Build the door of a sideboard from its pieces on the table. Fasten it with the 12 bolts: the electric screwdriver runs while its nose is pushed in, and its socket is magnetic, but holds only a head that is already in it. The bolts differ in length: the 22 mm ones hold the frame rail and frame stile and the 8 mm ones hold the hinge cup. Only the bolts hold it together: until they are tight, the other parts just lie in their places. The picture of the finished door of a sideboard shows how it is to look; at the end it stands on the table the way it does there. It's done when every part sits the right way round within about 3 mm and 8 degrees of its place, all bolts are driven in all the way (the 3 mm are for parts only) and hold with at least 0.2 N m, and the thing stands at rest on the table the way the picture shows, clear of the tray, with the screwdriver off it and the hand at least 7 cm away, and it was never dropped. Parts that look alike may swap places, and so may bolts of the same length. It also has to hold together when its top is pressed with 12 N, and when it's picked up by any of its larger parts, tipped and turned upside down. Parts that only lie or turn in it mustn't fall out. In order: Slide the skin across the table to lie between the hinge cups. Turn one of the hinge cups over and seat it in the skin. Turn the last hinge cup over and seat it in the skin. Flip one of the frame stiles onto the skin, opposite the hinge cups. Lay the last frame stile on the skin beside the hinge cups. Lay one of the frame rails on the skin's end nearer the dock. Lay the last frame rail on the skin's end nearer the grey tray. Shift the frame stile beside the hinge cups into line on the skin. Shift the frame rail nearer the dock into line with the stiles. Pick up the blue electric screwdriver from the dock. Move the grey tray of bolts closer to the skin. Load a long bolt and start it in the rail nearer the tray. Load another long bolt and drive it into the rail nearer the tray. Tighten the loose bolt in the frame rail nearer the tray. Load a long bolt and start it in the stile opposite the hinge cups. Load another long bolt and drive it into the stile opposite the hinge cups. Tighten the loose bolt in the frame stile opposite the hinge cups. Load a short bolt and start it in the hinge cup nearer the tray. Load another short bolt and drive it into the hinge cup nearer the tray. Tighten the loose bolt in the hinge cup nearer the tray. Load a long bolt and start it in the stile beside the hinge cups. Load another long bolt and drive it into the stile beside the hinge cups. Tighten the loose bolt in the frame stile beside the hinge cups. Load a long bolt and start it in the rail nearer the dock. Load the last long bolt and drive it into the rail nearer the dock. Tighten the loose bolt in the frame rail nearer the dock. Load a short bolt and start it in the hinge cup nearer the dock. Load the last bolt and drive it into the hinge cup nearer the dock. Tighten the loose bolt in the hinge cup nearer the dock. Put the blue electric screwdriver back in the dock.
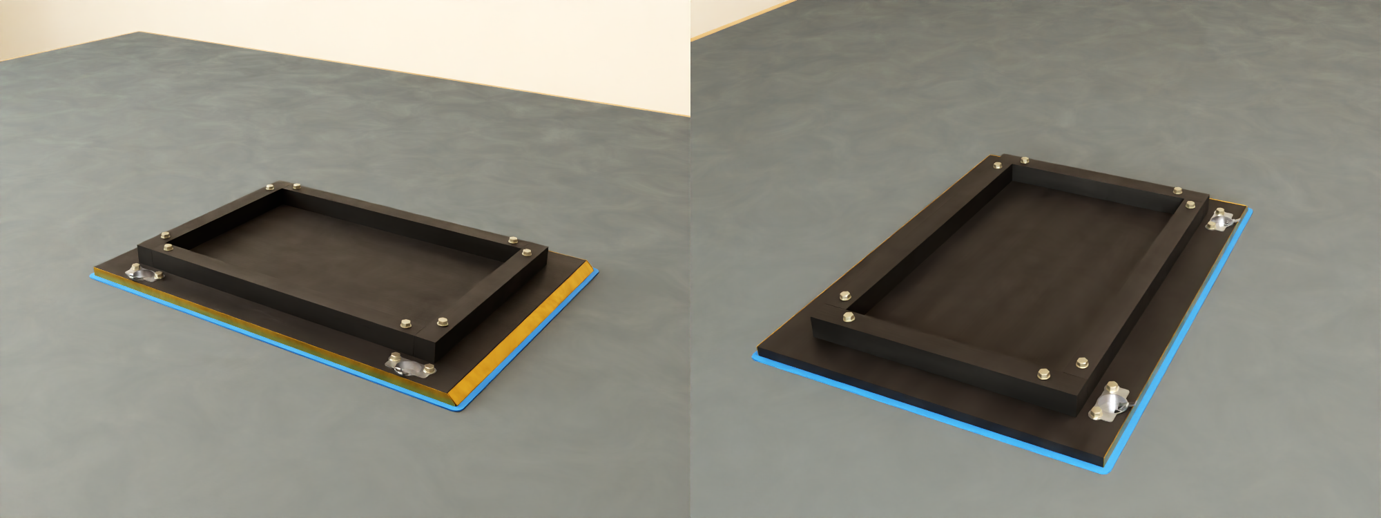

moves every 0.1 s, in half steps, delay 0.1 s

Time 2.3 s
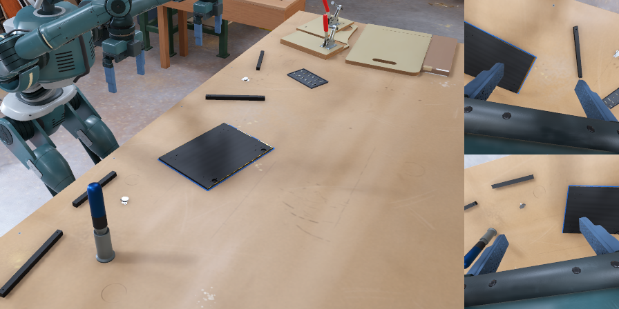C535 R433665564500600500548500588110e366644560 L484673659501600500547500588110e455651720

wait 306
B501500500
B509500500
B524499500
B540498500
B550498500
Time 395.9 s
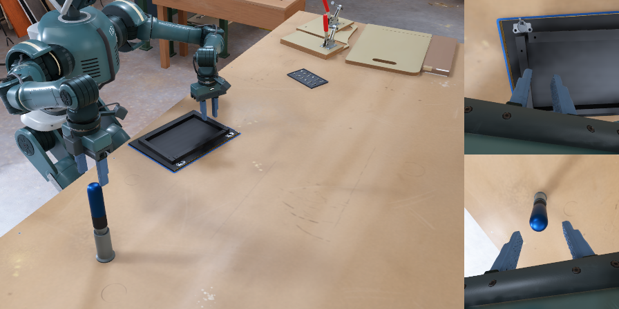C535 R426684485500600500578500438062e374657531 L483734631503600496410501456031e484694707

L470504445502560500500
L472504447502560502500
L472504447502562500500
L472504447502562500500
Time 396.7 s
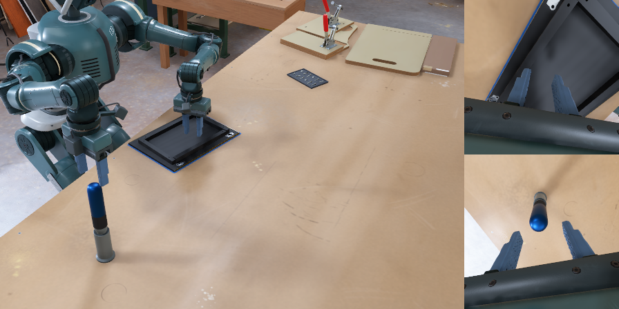C535 R426684484500600500578500438062e374658531 L471735608501600499411501545034e482691681

L480500460502544500500
L487500471502532500500
L492500483500520500500
L495500492
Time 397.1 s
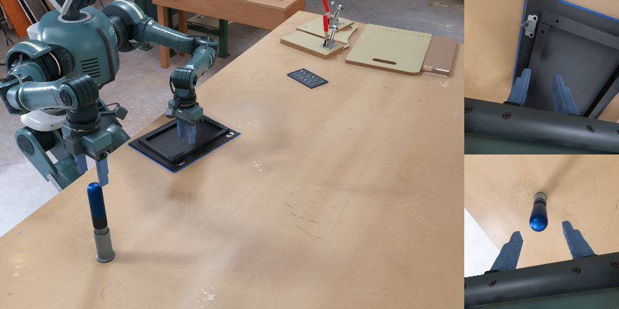C535 R426684484500600501578501438062e374658531 L468735601501600500425500566034e479690674

hold
L500502500500500500500
hold
L500500500
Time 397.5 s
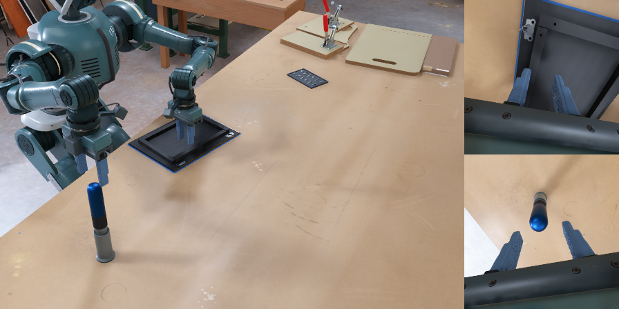C535 R426684485500600501578501438062e374658531 L467735601501600500426500567034e479690674

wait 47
L502502500
L506506497
L510514497500502500500
L512520495
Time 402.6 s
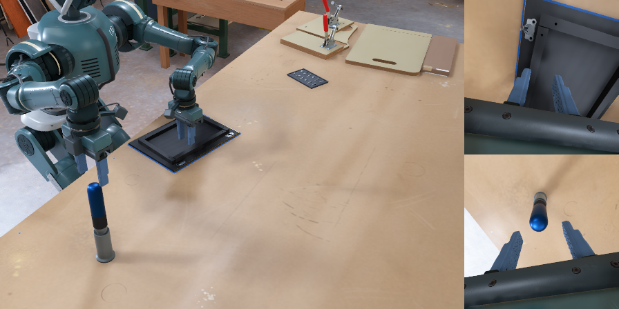C535 R426684485500600501578500438062e374658531 L468736601501600500426500567034e479691674

L512524495500502500500
L512526495
L508526497
L504524498
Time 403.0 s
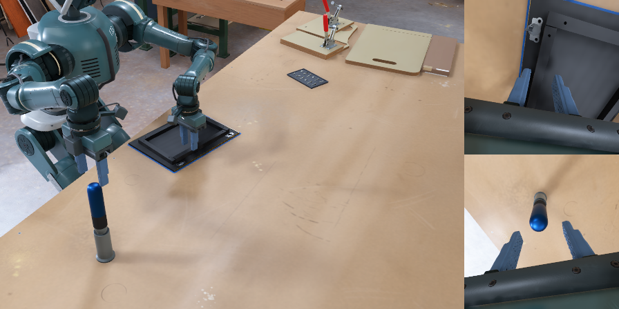C535 R426684485500600501578500438062e374658531 L471742599500600500426500568034e479693674

L502518500
L500510500
L500506500
hold
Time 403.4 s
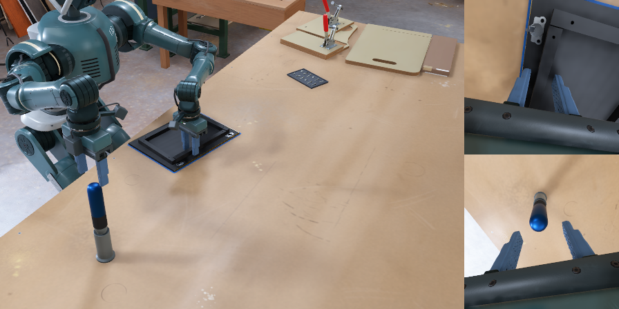C535 R426684485500600501578500438062e374658531 L471745599501600500426500568034e478694674

hold
L500500500500500500466
hold
hold
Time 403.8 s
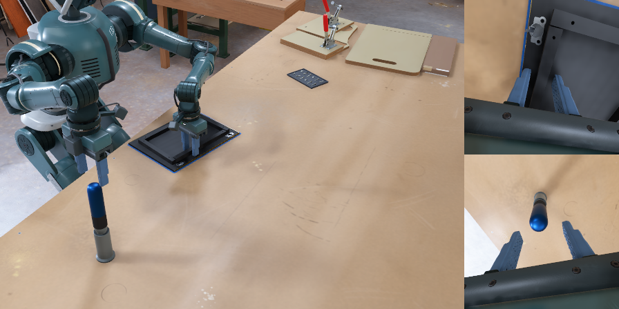C535 R426684485500600501578501438062e374658531 L471745599501600500426500568027e478694674

hold
hold
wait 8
L500498500
L500496500
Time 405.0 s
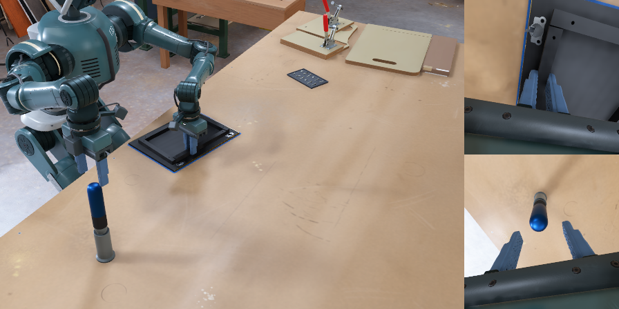C535 R426684485500600501578501438062e374658531 L471745599501600500426500568014e478694674

L500494500
L500494500
hold
L500498500
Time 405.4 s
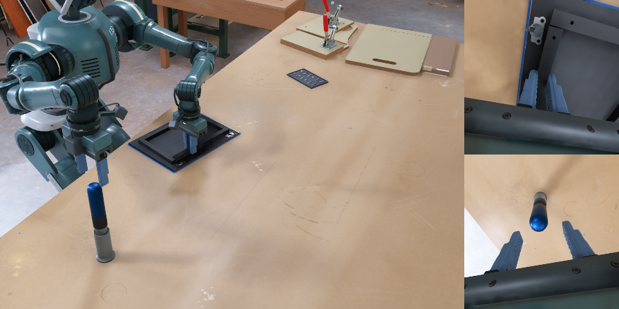C535 R426684485500600501578501438062e374658531 L471744599501600500426500568014e478694674

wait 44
L500498502
L502498504
L503500506500498500500
hold
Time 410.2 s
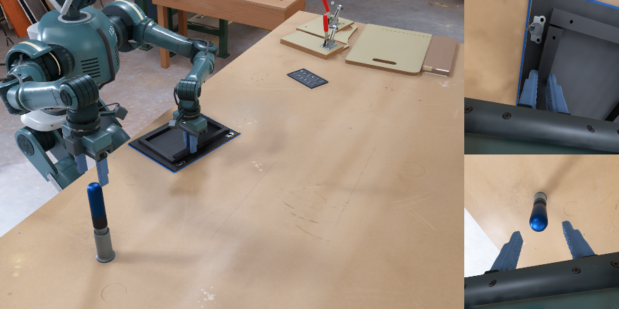C535 R426684485500600501578501438062e374658531 L471744600501600500426500568014e479694674

L502502504500498500500
L502504502
L502506502
L500506500
